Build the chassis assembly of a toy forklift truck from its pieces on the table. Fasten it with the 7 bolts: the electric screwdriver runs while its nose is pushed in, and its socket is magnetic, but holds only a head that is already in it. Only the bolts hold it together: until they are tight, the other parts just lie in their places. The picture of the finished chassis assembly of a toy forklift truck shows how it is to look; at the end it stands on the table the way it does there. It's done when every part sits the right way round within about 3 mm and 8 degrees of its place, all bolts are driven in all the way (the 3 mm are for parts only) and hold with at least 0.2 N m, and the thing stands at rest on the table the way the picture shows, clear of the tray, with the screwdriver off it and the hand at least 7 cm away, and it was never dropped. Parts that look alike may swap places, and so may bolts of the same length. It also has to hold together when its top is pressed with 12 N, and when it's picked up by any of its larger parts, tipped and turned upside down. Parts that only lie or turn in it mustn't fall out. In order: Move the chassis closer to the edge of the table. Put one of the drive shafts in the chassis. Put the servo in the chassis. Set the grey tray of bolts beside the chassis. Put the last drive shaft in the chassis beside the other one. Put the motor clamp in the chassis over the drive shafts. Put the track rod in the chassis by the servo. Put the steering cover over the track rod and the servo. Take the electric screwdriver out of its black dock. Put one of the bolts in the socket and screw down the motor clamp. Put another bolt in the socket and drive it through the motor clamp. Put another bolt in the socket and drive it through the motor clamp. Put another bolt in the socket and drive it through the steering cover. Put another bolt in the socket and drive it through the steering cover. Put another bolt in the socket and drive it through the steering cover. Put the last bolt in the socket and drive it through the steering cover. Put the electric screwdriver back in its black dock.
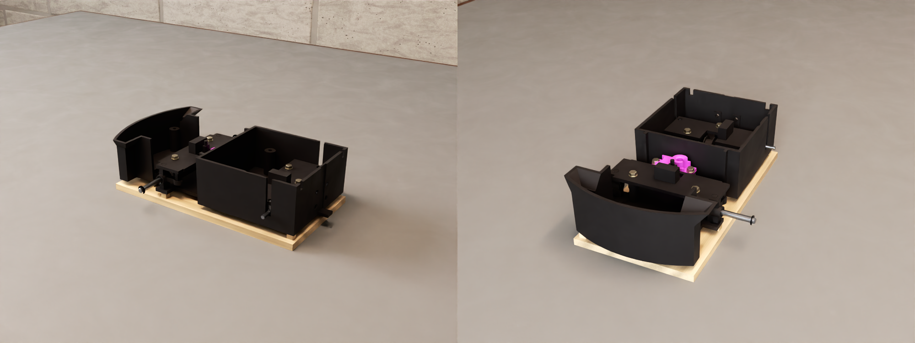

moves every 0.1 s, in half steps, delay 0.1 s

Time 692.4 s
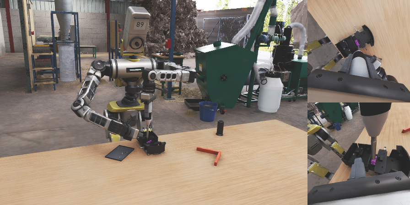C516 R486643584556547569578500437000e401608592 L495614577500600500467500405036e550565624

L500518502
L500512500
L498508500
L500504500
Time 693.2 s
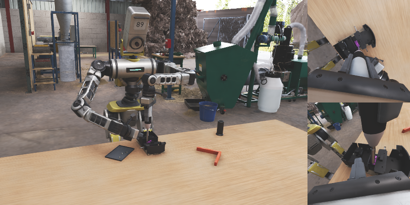C516 R487643584555547569578500438000e401608592 L495618577500600500467500405036e550567624

hold
hold
Le500490500
Re503504505
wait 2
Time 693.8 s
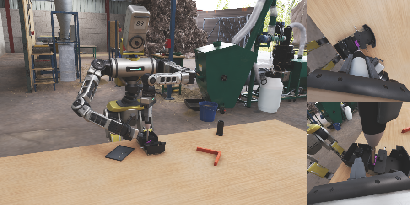C516 R487643584555547569578500438000e402609593 L495618577500600500467500405036e550567624

hold
hold
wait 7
L500498502
R500506500 L500504502
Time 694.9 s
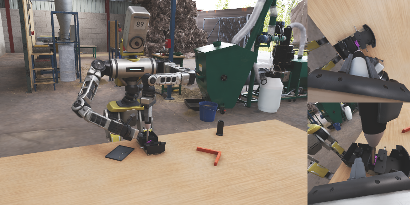C516 R487643584555547569578500437000e402609593 L495618577500600500467500405036e550567624

R500512500 L500510500
R500514502 L500512500
R498518500 L500514500
R496518501
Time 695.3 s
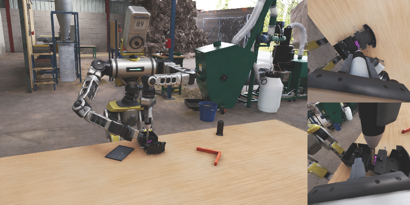C516 R487643584556545569578499438000e403609593 L495619578500600499467499405036e550567624

L500510498
R496516501 L500512498
hold
L500510500
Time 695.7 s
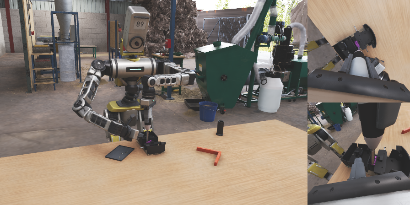C516 R487643584556545569578499438000e403609593 L495620577500600499467499405036e550568624

L500510500
L500512500
hold
L500512500
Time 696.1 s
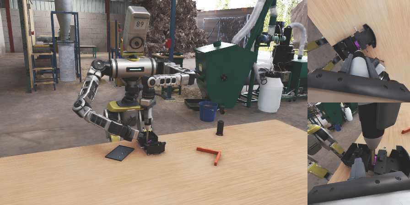C516 R487643584556545569578499438000e403609593 L495620577500600499467499405036e550568624

hold
R496518501 L500514500
hold
hold
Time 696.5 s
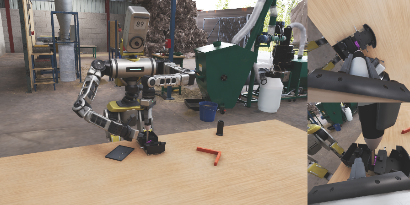C516 R487643584556545569578499438000e403609593 L495620577500600499467499405036e550568624

hold
R496516501
hold
R496518501
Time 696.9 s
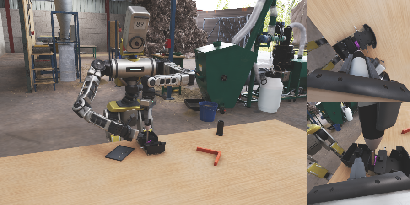C516 R487643584556545569578499438000e403609593 L495620577500600499467499405036e550568624

hold
hold
hold
L500512500
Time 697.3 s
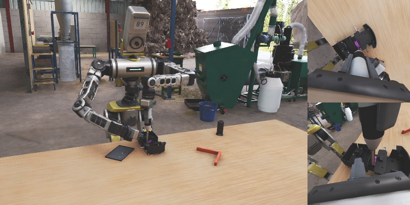C516 R487643584556545569578499438000e403609593 L495620577500600499467499405036e550568624

hold
L500514500
hold
hold
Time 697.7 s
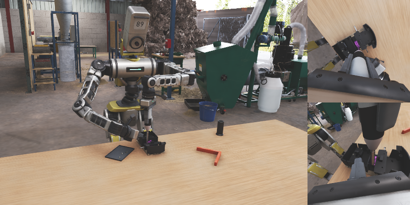C516 R487643584556545569578499438000e403609593 L495620577500600499467499405036e550568624

hold
hold
hold
hold
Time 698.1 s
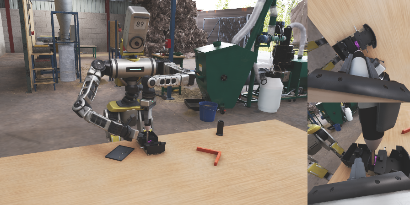C516 R487643584556545569578499438000e403609593 L495621577500600499467499405036e550568624

hold
hold
L500512500
L500514500
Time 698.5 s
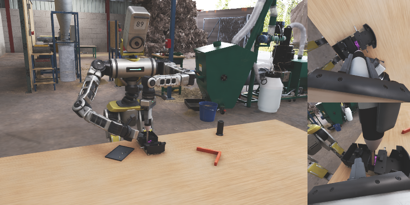C516 R487643584556545569578499438000e403609593 L495621577500600499468499405036e550568624

hold
hold
hold
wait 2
Le502492500
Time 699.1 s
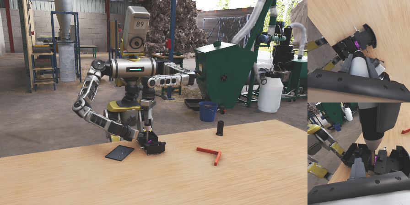C516 R487643584556545569578499438000e403609593 L495621577500600499468499405036e550568624

hold
hold
hold
hold
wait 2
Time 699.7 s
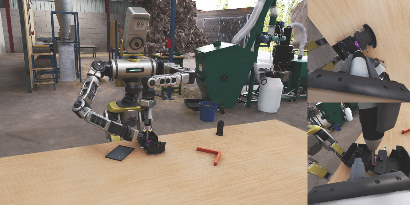C516 R487643584556545569578499438000e402610593 L495621577500600499467499405036e550566624

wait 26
L500506500
L500494500
L498482500
L498472500
L498456500
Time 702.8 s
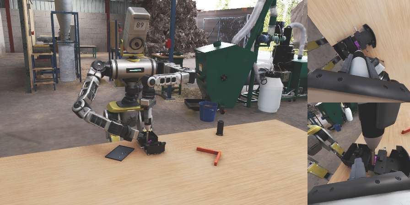C516 R487643584556545570578499438000e402610593 L495618577500600499467499405036e550565624

R496518501 L502452500
R493508495 L503454497
R485490485 L503462497
R477480476501506516514 L500474498
